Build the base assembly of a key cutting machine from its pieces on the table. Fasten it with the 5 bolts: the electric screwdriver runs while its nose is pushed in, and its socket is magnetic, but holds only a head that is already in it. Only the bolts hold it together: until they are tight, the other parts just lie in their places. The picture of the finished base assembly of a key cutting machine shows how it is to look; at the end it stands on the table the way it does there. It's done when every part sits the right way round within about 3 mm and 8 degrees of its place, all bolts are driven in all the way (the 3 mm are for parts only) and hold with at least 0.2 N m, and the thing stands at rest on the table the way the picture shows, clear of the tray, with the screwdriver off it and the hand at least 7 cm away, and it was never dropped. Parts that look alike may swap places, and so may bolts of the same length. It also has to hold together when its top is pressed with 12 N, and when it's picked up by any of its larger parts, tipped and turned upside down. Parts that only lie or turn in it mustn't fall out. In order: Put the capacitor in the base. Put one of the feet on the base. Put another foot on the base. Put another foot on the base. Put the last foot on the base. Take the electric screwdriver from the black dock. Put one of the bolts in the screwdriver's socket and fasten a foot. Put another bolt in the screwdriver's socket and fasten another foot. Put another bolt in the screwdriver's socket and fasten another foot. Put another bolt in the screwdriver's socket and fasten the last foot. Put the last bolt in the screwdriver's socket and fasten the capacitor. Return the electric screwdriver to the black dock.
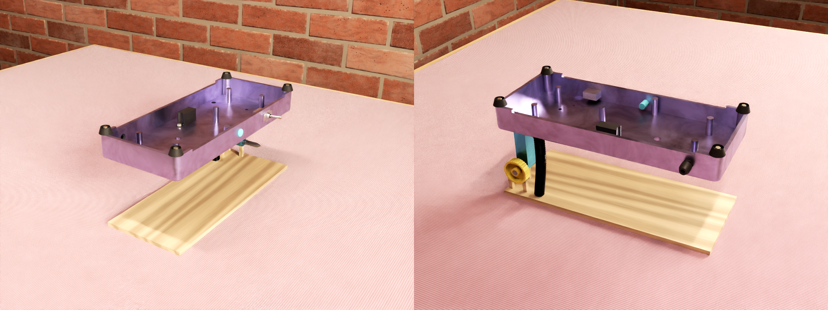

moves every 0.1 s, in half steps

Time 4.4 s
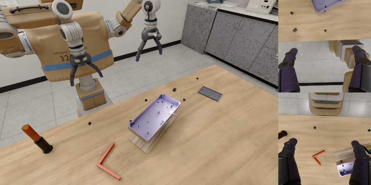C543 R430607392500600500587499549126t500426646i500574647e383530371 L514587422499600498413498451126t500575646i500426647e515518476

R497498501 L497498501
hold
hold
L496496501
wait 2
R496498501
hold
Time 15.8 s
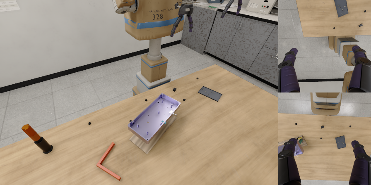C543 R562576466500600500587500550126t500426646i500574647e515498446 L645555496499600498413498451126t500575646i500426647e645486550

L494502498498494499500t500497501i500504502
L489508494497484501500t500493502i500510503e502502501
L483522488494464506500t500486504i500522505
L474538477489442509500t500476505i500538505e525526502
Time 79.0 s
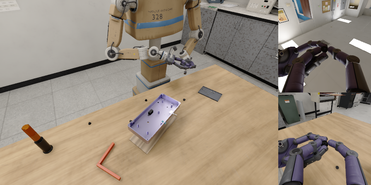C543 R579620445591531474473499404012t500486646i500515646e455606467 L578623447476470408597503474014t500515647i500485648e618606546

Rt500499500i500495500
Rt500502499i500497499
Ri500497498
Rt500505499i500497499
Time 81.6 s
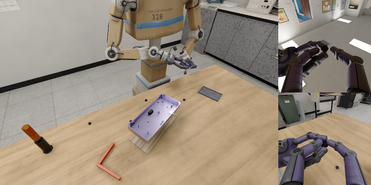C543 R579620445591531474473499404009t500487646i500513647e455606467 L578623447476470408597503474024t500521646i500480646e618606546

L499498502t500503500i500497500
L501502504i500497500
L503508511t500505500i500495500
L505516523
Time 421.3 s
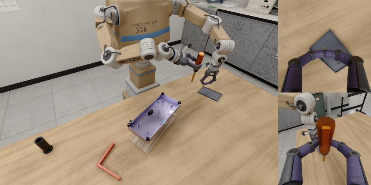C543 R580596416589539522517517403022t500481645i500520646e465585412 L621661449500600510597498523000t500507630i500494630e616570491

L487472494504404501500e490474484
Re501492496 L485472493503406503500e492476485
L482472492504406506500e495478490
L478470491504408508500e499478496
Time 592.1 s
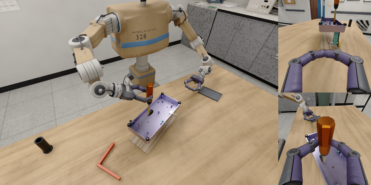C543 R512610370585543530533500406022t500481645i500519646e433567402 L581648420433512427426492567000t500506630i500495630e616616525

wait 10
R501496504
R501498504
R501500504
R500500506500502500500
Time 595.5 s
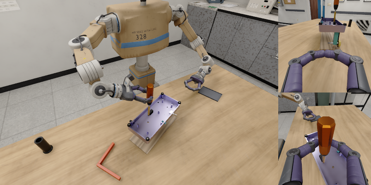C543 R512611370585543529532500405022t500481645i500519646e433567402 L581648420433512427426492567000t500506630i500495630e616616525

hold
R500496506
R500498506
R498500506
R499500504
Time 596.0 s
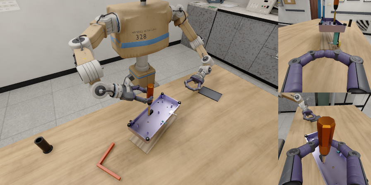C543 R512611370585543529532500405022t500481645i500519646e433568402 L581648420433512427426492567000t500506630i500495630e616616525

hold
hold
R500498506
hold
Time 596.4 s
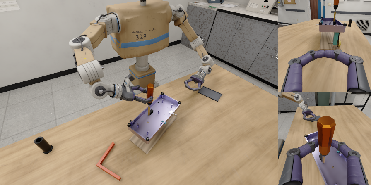C543 R512611370585543529533499405022t500481645i500519646e434568402 L581648421433512427426492567000t500506630i500495630e616616525

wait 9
R501496504
R501494504
R501492504
hold
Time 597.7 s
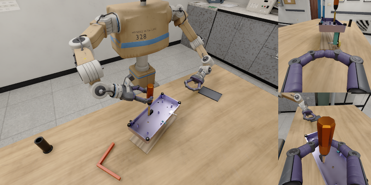C543 R512611370585543529532500405022t500481645i500519646e434567402 L581648420433512427426492567000t500506630i500495630e616616525

R498492506
hold
R500496506
R502498507
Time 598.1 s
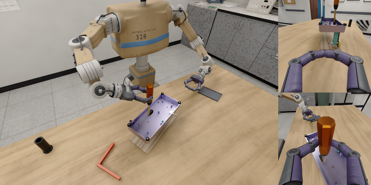C543 R512611370585543529532500405022t500481645i500519646e433567402 L581648420433512427426492567000t500506630i500495630e616616525

R500500506
R500500506
hold
hold
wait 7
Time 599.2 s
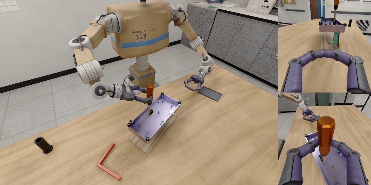C543 R512611370585543529532499405022t500481645i500519646e433568402 L581648421433512427426492567000t500506630i500495630e616616525

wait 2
R501496504
R501494504
R499494504
R498492506
R498492506
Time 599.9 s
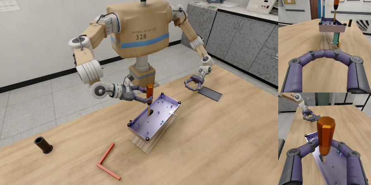C543 R512611370585543529532500405022t500481645i500519646e433567402 L581648420433512427426492567000t500506630i500495630e616616525

hold
R501496504
R503498505
R500500506
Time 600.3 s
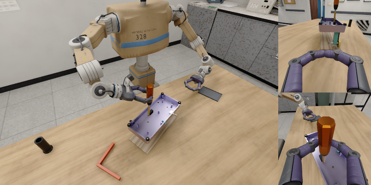C543 R512611370585543529533500405022t500481645i500519646e433567402 L581648420433512427426492567000t500506630i500495630e616616525

R500500506
R498500506
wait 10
R501498504
R501496504
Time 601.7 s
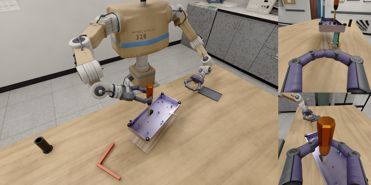C543 R512611370585543529532499405022t500481645i500519646e433568402 L581648421433512427426492567000t500506630i500495630e616616525

R500494506
hold
R498492506
hold
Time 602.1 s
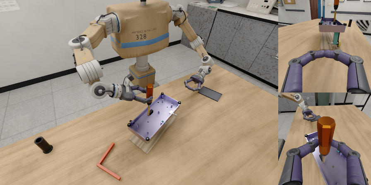C543 R511611370585543529532500405022t500481645i500519646e433567402 L581648420433512427426492567000t500506630i500495630e616616525

hold
R500498506
hold
R500500506
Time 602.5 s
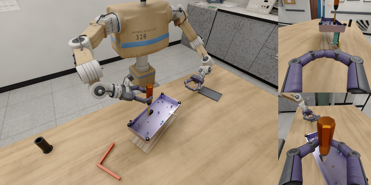C543 R511611370585543529532500405022t500481645i500519646e433568402 L581648420433512427426492567000t500506630i500495630e616616525

R500500506
hold
hold
hold
R501500504
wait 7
R499498504
R499494504
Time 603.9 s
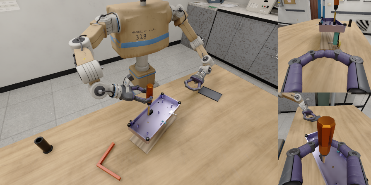C543 R511611370585543529532499405022t500481645i500519646e433568402 L581648421433512427426492567000t500506630i500495630e616616525

R501494504
R503492505
hold
hold
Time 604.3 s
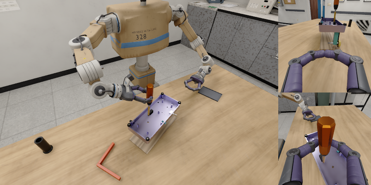C543 R512611370585543529532500405022t500481645i500519646e434567402 L581648420433512427426492567000t500506630i500495630e616616525

R500496506
R500498506
R500500506
R501500504
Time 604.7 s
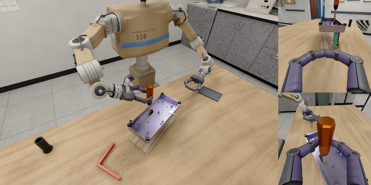C543 R512611370585543529532500405022t500481645i500519646e433568402 L581648420433512427426492567000t500506630i500495630e616616525

hold
R500498506
hold
hold
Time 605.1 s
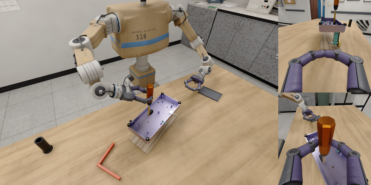C543 R512611370585543529532499405022t500481645i500519646e433568402 L581648421433512427426492567000t500506630i500495630e616616525

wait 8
R501500504t500527487
R501502504
R501506504
R498508506
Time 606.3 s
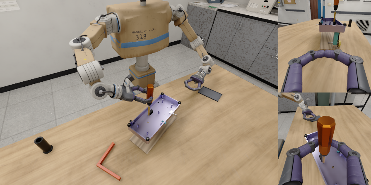C543 R512612370586543529532499405022t500481645i500519646e434568402 L581648421433512427426492567000t500506630i500495630e616616525

R498508506
hold
R499506504
hold
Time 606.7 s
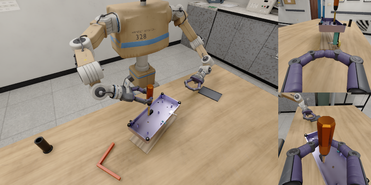C543 R512612370586543529532499405022t500481645i500519646e434568402 L581648421433512427426492567000t500506630i500495630e616616525

R499506504
hold
R501506504
hold
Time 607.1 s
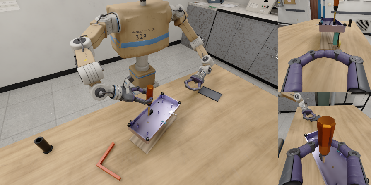C543 R512612370586543529532499405022t500481645i500519646e434568402 L581648421433512427426492567000t500506630i500495630e616616525

hold
R498506506
hold
R499506504
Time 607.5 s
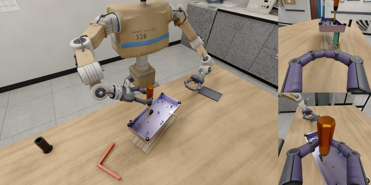C543 R512613370586543529533499405022t500481645i500519646e434568402 L581648421433512427426492567000t500506630i500495630e616616525

hold
R501506504
hold
R498508506
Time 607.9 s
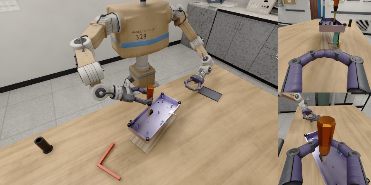C543 R512613370586543529533499405022t500481645i500519646e434568402 L581648421433512427426492567000t500506630i500495630e616616525

hold
hold
R499508504
hold
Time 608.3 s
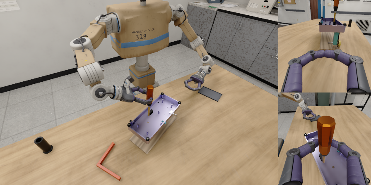C543 R512613370586542529533499405022t500481645i500519646e434569402 L581648421433512427426492567000t500506630i500495630e616616525

R499508504
hold
R499508504
hold
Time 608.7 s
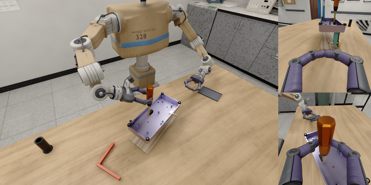C543 R512613370586542529533499405022t500481645i500519646e434569402 L581648421433512427426492567000t500506630i500495630e616616525

R499508504
R499510504
hold
hold
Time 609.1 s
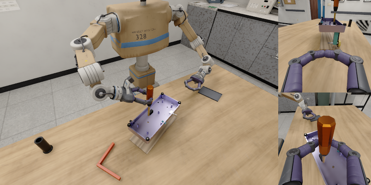C543 R512613370586542529533499405022t500481645i500519646e435569402 L581648421433512427426492567000t500506630i500495630e616616525

hold
hold
hold
hold
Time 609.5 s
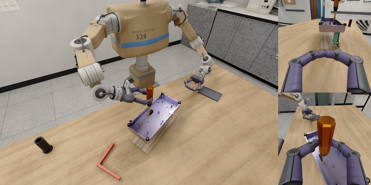C543 R512614370586542529533499405022t500481645i500519646e435569402 L581648421433512427426492567000t500506630i500495630e616616525

hold
hold
Rt500523490i500457475
R499508502
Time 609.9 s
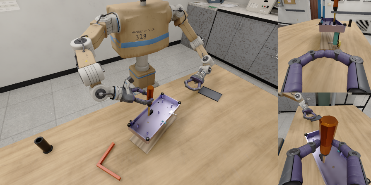C543 R512614370586542530533499406022t500483644i500522647e435569402 L581648421433512427426492567000t500506630i500495630e616616525

Rt500524489i500457474
Ri500459476
Rt500526487i500460477
hold
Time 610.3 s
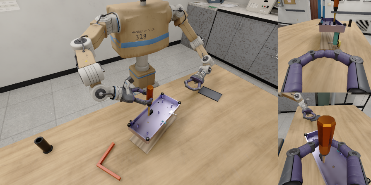C543 R512614370586542529533499406022t500481645i500520646e435569402 L581648421433512427426492567000t500506630i500495630e616616525

hold
hold
R499504504
R499500504
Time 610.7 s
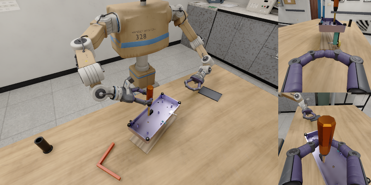C543 R512614370586543529533499405022t500481645i500520646e435569402 L581648421433512427426492567000t500506630i500495630e616616525

R499490504
R499480504
R501468504
R501452504
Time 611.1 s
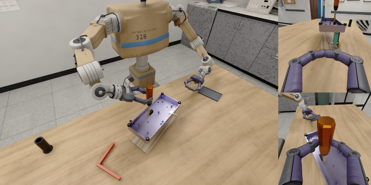C543 R512611370585543529532500405022t500481645i500520646e434567402 L581648420433512427426492567000t500506630i500495630e616616525

R500440506
R499438508
R502448507
R500466506
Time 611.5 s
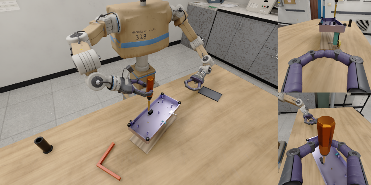C543 R511600370585543529532499405022t500481645i500520646e433562402 L581648421433512427426492567000t500506630i500495630e616616525

R500482506
hold
R500496506
hold
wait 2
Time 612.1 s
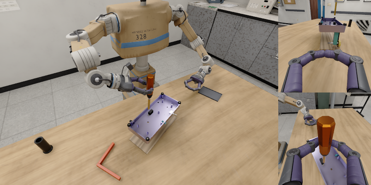C543 R511598370585543529532500405022t500481645i500520646e433561402 L581648420433512427426492567000t500506630i500495630e616616525

hold
hold
hold
Rt500526488
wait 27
Ri500460476
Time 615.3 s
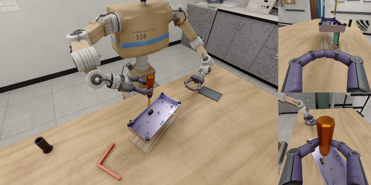C543 R511598370585543529532500405022t500481645i500520646e433561402 L581648420433512427426492567000t500506630i500495630e616616525

hold
hold
Rt500527487i500460477
hold
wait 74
